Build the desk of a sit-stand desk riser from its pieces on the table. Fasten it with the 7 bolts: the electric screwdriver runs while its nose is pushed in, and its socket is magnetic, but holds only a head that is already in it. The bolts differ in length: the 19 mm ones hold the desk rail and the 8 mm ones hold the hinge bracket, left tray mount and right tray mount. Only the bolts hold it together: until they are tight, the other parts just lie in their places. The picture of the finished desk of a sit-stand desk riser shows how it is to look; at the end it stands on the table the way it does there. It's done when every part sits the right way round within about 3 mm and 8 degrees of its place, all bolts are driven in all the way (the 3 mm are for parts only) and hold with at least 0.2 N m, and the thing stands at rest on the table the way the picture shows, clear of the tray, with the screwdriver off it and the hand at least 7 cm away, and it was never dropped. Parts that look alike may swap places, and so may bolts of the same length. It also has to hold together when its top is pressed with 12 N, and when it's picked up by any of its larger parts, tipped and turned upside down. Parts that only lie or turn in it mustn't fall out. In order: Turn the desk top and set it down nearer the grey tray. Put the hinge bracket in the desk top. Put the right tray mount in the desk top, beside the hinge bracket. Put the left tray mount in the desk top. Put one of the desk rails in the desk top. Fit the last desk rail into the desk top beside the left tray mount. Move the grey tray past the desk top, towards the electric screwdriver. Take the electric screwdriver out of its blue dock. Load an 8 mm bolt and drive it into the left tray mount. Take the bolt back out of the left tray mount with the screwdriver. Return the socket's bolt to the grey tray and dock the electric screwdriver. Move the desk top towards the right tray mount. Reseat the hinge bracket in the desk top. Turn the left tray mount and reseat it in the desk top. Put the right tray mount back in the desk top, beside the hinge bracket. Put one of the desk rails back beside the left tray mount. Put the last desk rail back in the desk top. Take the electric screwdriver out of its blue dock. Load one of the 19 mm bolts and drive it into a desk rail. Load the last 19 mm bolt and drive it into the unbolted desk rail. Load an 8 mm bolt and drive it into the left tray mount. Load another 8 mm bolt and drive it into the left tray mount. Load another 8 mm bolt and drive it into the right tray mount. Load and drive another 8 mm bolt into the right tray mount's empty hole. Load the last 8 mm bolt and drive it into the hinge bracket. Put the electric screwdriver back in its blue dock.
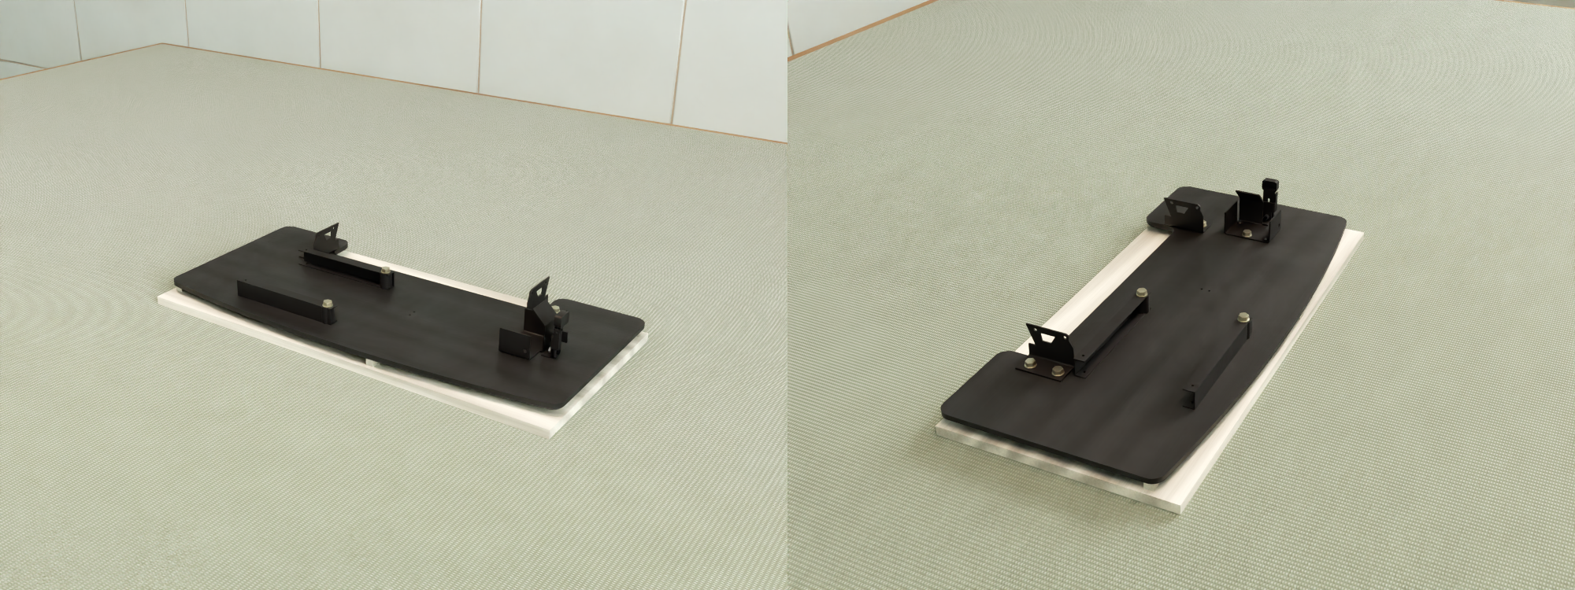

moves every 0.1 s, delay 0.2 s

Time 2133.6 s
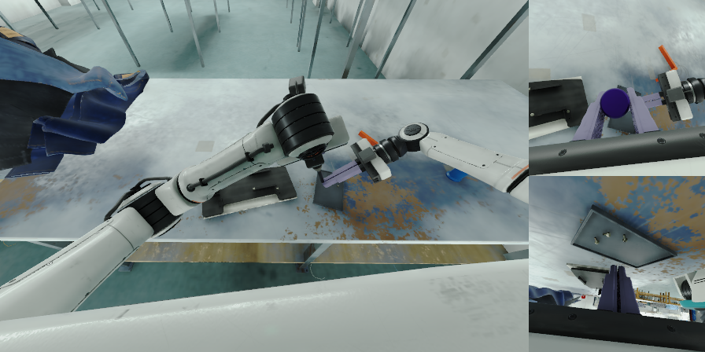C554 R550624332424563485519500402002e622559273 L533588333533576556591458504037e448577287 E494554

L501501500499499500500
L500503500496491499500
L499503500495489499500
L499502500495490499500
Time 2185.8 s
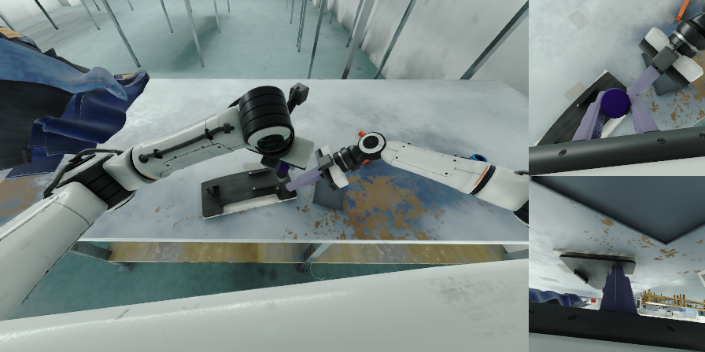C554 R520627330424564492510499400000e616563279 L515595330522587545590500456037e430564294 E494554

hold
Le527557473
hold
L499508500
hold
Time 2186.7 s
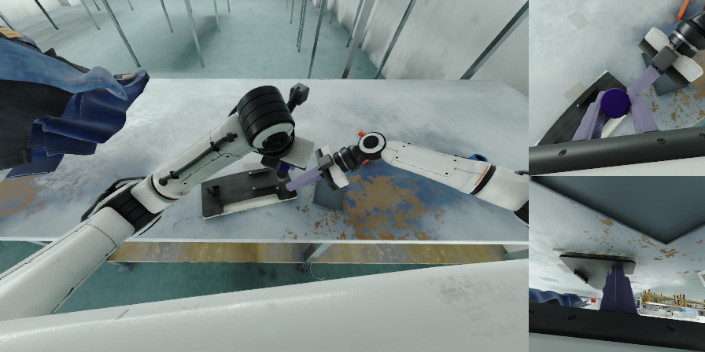C554 R520627330424564492510499400000e616563279 L515595330522586545590501455037e438577288 E494554

L501498499
L501495499e498494504
L501491500e497489506
L501488500e498487507
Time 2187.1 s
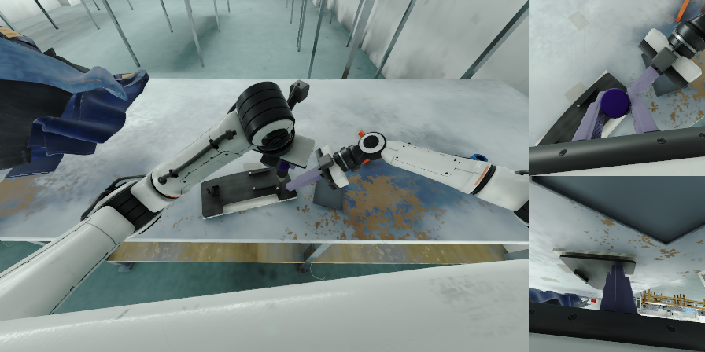C554 R520627330424564492510499400000e616563279 L515594330522586545590501456037e438577288 E494554

L500488500e498488507
L500488500e497488507
L500489499e497488506
L500492500e496489505
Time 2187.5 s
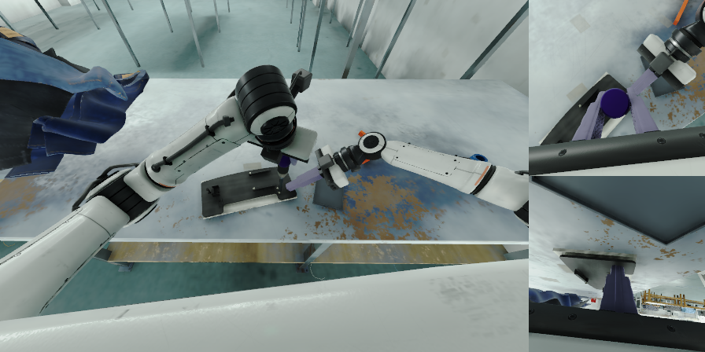C554 R520627330424564492510499400000e616563279 L515590330522587545590500456037e437572291 E494554

L500494500
hold
hold
hold
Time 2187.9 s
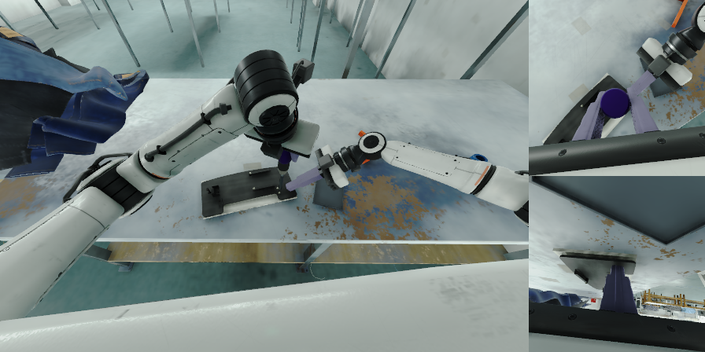C554 R520627330424564492510499400000e616563279 L515586330522587545590500455037e436567293 E494554

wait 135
R501497500 L495499499e492497501
R501487500 L485499498e480493501
R506481502502498494500 L478500496e472491501
R519485505505495484500 L478500495500500500500e471489500
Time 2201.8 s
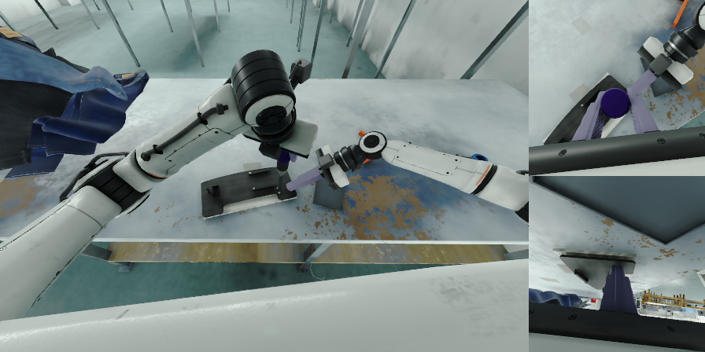C554 R520626330424564492510499400000e616563279 L513586329522587545590500455037e435567293 E494554

R531493509507492476514 L483500496e477490499
R537501512509490471508 L492499498
R539506514509490469510
R542506515509490469500 L500499500
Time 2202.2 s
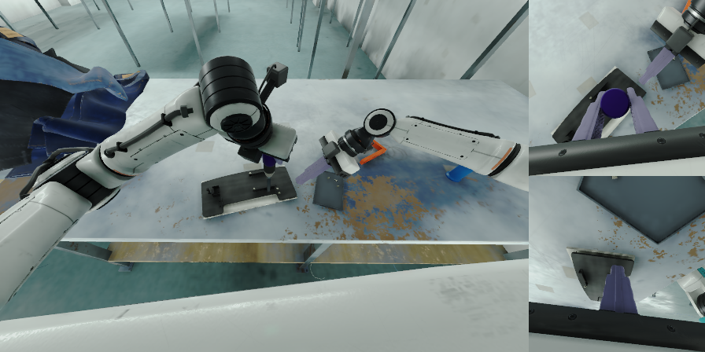C554 R530621333444583492519504402000e617555282 L505587328522586545590500456037e424563293 E494554

R543504515510490469511e488484517
R542502516510490469500
R540502516509491470500
R535504514508491473500
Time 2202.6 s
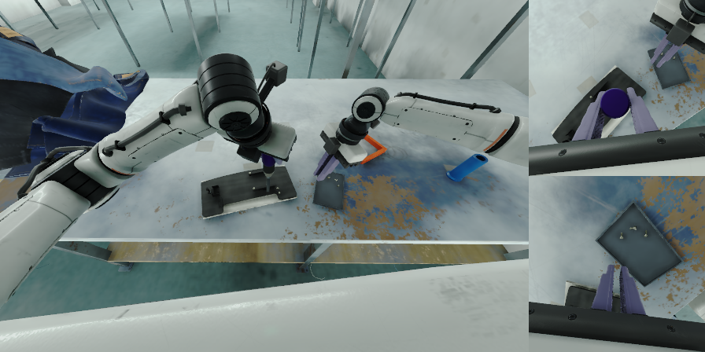C554 R548622339488599501536505407011e613547289 L505586328522587545590500456037e423562293 E494554

R526508511506493479500
R513513506
R504513501501499497500
R500507500
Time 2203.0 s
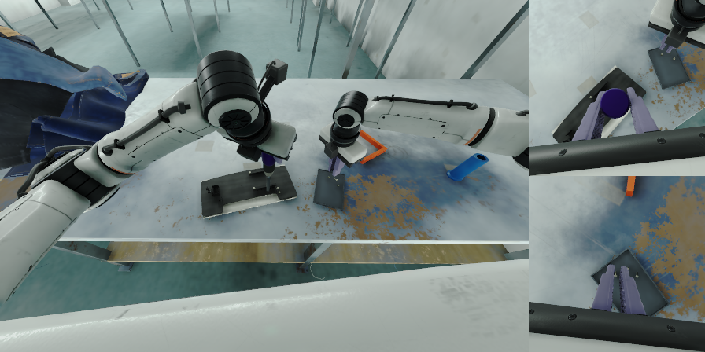C554 R561624345522597511547500412011e607545294 L505586328522587545590500456037e424562293 E494554

hold
hold
hold
hold
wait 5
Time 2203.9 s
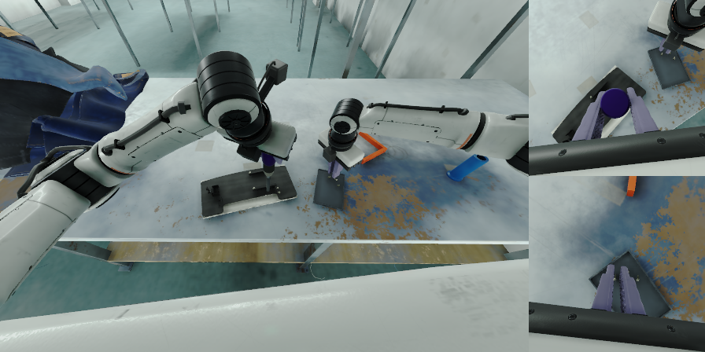C554 R562627345523597512547500412011e606546295 L505586328522587545590500456037e424562293 E494554

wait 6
R500500500500500500503
R501502500
R501504500
R501505500500500500495
R500505500
R499504500
R499502500
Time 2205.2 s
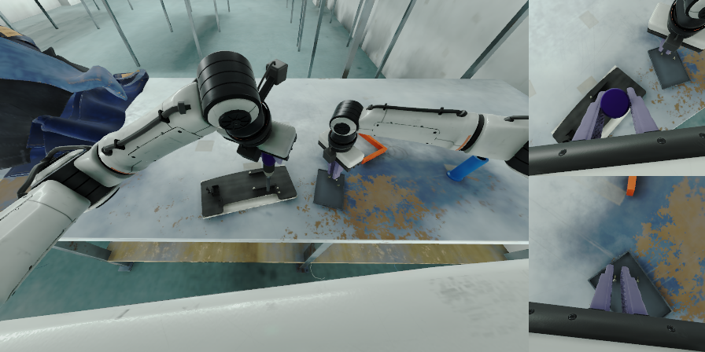C554 R562628345523597512547500412014e606547295 L505586328522587545590500456037e424562293 E494554

R500502500
R500502500
R500503500
hold
